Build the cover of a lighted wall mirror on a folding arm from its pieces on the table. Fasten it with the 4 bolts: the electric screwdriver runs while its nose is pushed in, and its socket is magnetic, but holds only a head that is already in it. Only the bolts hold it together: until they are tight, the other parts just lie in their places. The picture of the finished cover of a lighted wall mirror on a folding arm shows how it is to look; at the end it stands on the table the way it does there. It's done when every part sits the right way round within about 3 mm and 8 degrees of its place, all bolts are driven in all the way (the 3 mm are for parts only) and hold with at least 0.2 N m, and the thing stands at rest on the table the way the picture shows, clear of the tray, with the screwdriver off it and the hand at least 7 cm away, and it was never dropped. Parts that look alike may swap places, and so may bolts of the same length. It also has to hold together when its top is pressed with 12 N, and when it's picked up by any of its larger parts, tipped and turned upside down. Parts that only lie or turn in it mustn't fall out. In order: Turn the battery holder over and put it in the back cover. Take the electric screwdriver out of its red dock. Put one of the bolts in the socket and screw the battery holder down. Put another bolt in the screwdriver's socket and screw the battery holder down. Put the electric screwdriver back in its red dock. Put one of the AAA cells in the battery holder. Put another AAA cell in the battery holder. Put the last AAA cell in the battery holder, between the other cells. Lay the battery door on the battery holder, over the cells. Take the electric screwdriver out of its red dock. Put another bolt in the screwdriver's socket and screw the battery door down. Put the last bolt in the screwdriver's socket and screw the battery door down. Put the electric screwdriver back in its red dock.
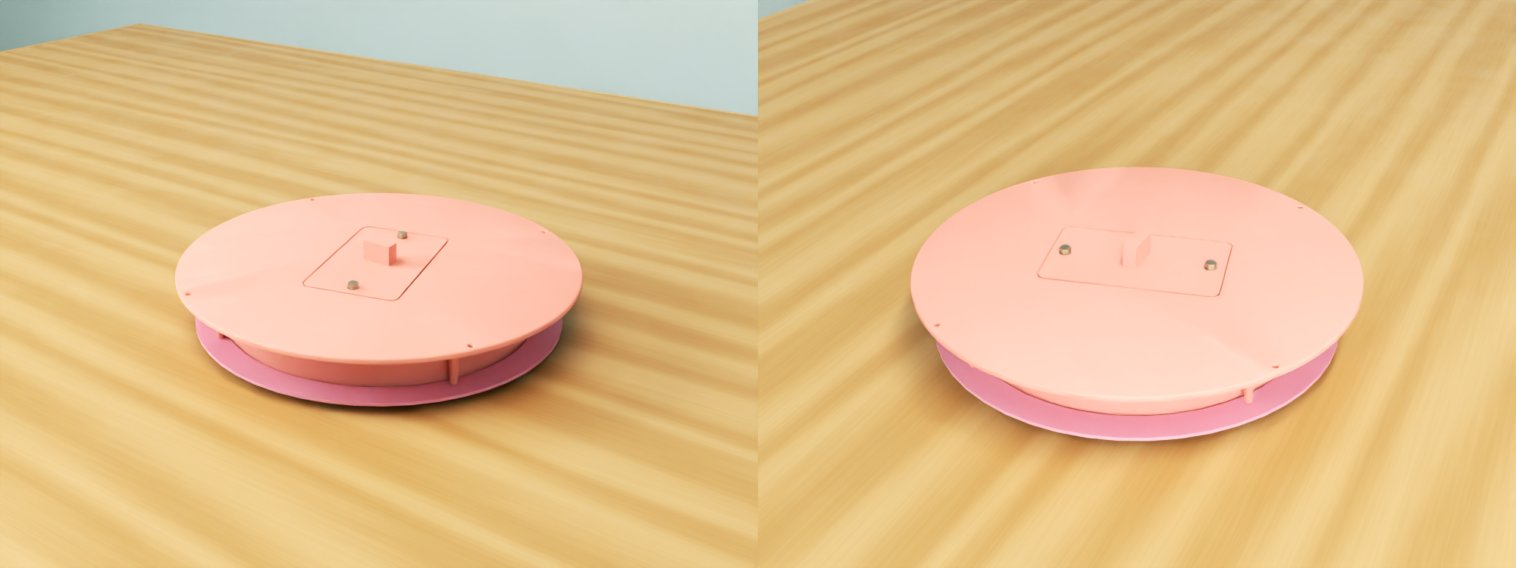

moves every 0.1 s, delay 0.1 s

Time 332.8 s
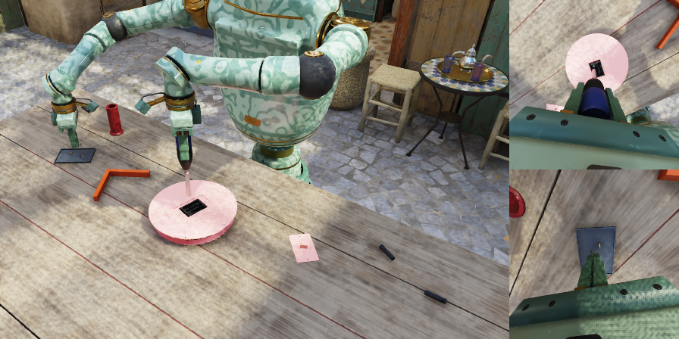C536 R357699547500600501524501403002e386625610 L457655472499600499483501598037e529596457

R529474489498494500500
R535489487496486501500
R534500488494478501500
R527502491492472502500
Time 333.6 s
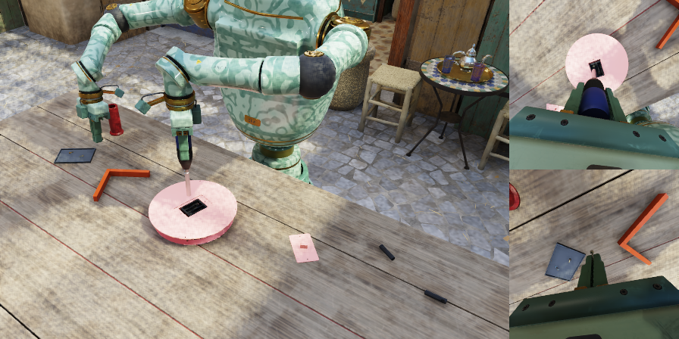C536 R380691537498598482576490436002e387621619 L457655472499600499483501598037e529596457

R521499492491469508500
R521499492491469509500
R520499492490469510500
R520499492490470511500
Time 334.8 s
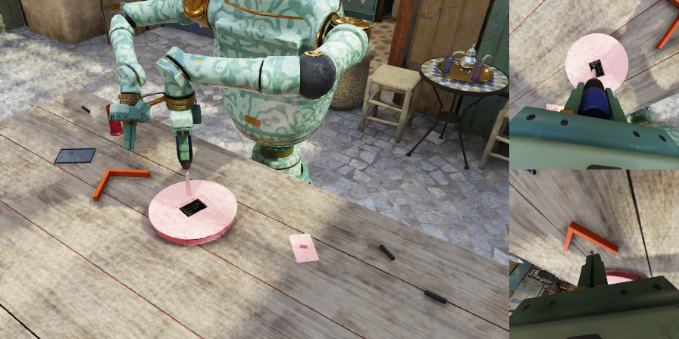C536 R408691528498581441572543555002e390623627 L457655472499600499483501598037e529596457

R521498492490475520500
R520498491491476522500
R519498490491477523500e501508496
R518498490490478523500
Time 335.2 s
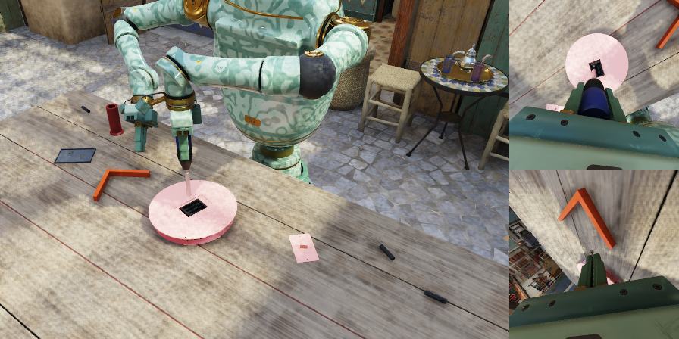C536 R417691524498571429531568567002e391626627 L457655472499600499483501598037e529596457

R518498490490479524500
R519499491490480525500
R519498491490481526500
R521497492490482527500
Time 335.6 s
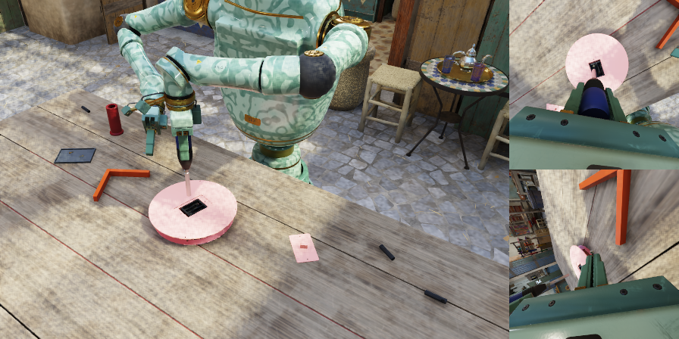C536 R424691520499558419482580558002e392631625 L457655472499600499483501598037e529596458

R522497493490483527500
R523497494490484528500
R523498495491485528500 L499499503
R522498496491486528500 L497499508
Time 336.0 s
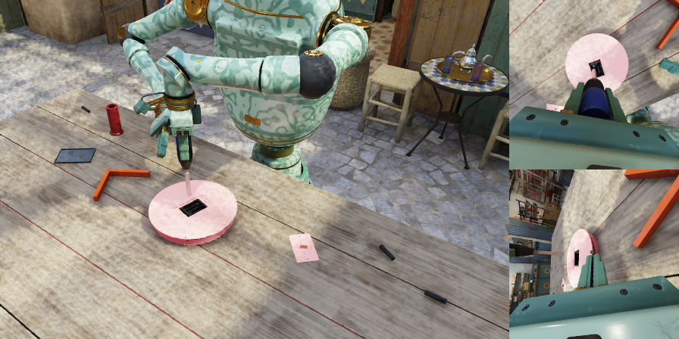C536 R435690517499544410434567534002e396640622 L457655472499600499483501598037e528596458

R521498496490486530500e504515491 L493498516
R521497495490487530500 L489498523
R520498492490489530500 L485498531
R520501488490490530500 L481498537
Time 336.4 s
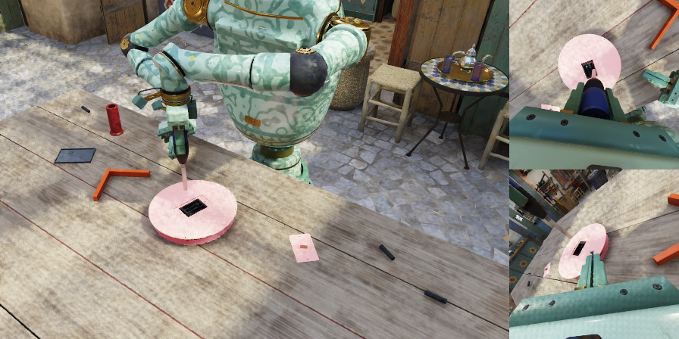C536 R442689515500531405408538513002e397646619 L453655479500600499483501598037e524596459

R516508480491492526500 L481499538
R509514471494494520500 L484499535
R505515472496496513500 L489499526
R502511480498498507500 L494499517
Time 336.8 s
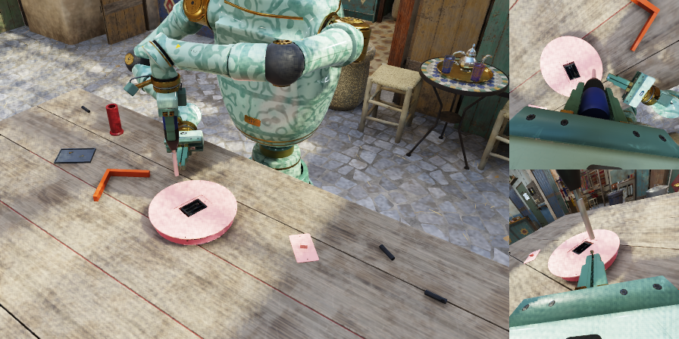C536 R447693504501520402400504499002e401655610 L446655495500600499483501599037e514594467

R500506490499499504500 L498498509
R499502497500500501500 L500498504
R500500500
hold
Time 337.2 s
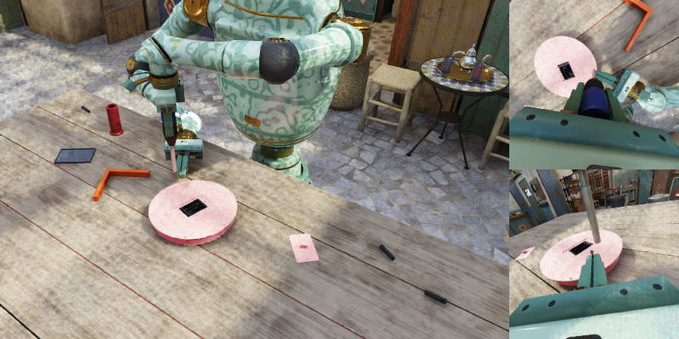C536 R447696500502518402400499498002e403657605 L445655498499600499483501598037e511594469

hold
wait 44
L502498502
L505498504
L507499505
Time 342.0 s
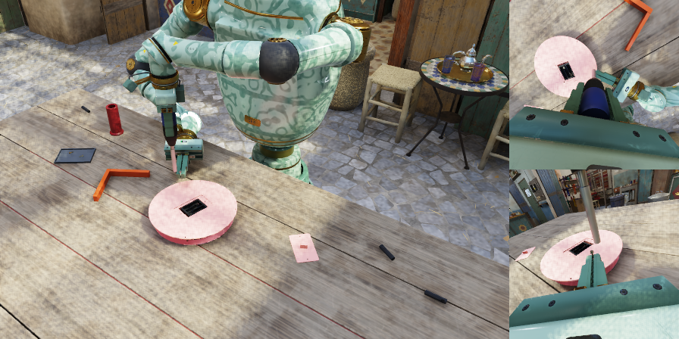C536 R447696500502518402400500498002e403657605 L445655498499600499483501599037e511593468

L508500506
L506501505
R500499500 L503502503500500499500
L501502501
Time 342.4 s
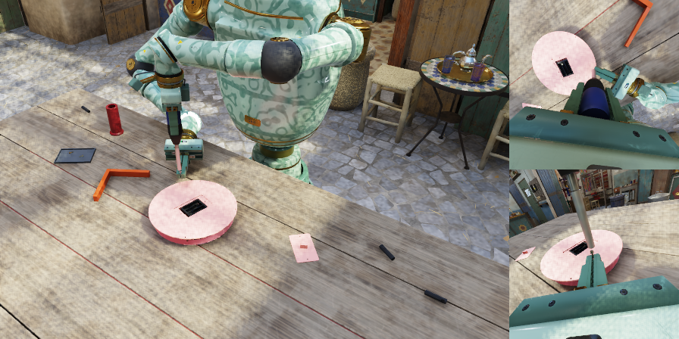C536 R447696500502518402400500498002e403657605 L448655500499600499483501599037e512593468

L501500501
hold
hold
hold
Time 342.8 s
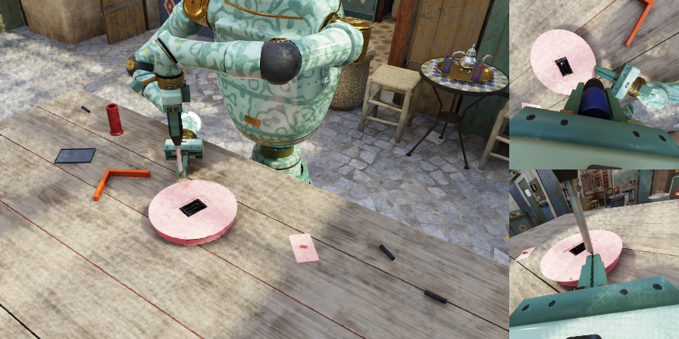C536 R447696500502518402400500498002e403657605 L448656501500600499483501598037e512593468

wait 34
L500499500
L498500500
hold
L500500501
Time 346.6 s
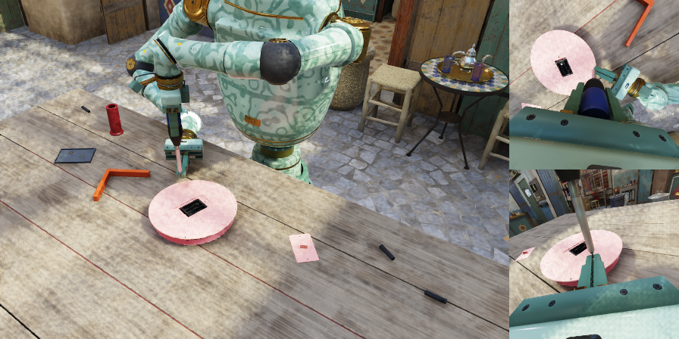C536 R447696500502518402400500498002e403657605 L447657500500600499483501598037e511594468

L501500501
hold
hold
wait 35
L500499500500498500500
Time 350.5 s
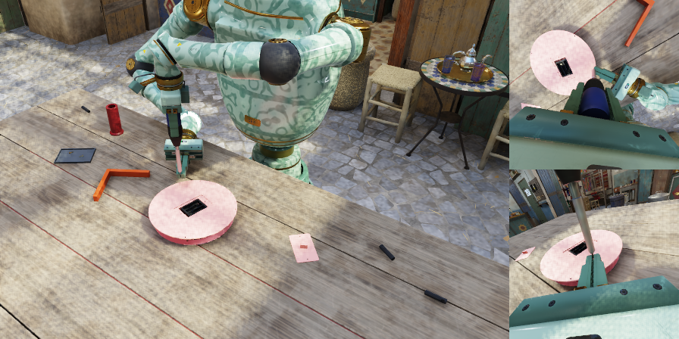C536 R447696500502518402400500498002e403657605 L447657501500600499483501598037e511594468

L501499500500490500500
L501499500500482501500
L501499500500478500500
L501499500500477500500
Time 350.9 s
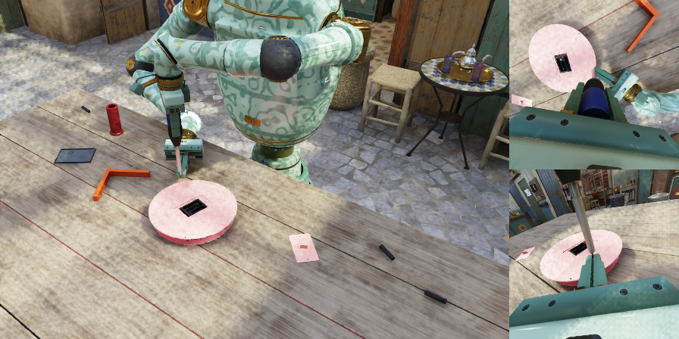C536 R447696500502518402400500498002e403657605 L447657500499600499465501594037e512592468

L501499500500477500500
L501499500500477500500
L501499500500477500500
L501499500500479500500
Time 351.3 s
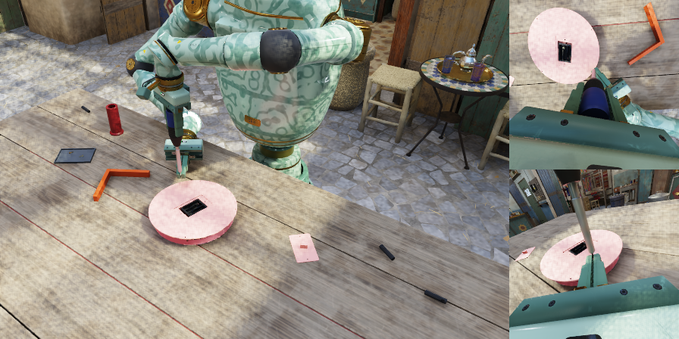C536 R447696500502518402400500498002e403657605 L448657500500600499435500576037e511588469

L501499500500487500500
hold
hold
L500499501500500500500
hold
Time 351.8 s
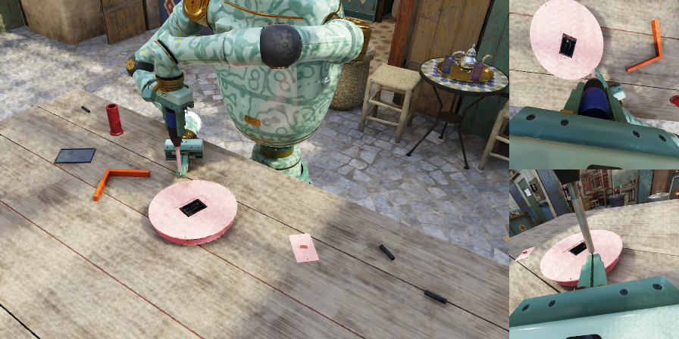C536 R447696500502519402400500498002e403657605 L448657500500600500424500564037e512586470

hold
hold
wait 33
L501499500500495500500
L501499500500487500500
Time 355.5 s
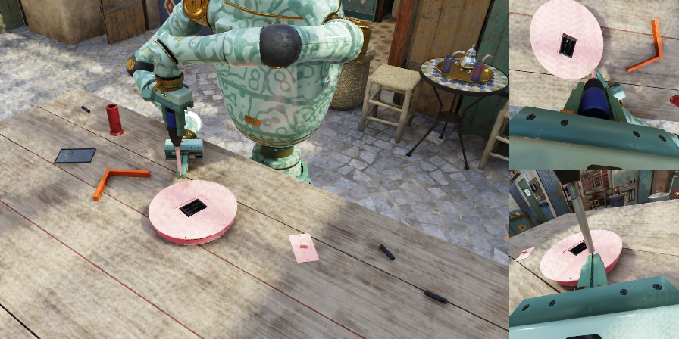C536 R447696500502519402400500498002e403657605 L448657500500600499424500564037e511586470

L501499500500482500500
L501499501500480500500
L501499501500480500500
L501499500500480500500
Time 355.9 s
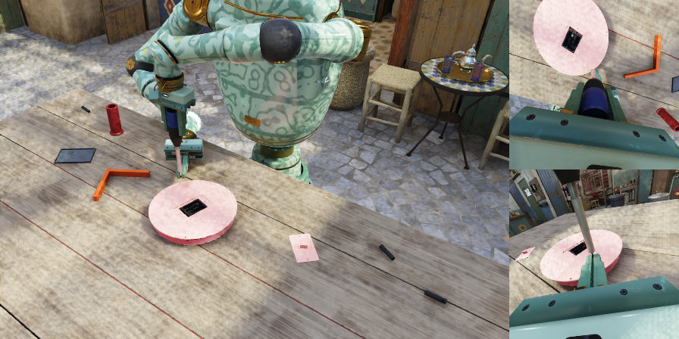C536 R447696500502519402400500498002e403657605 L448657500500600500410500544037e511583471

L501499500500480500500
L500499500500480500500
L500499500500485500500e499498502
Re499499498 L500499501500493500500
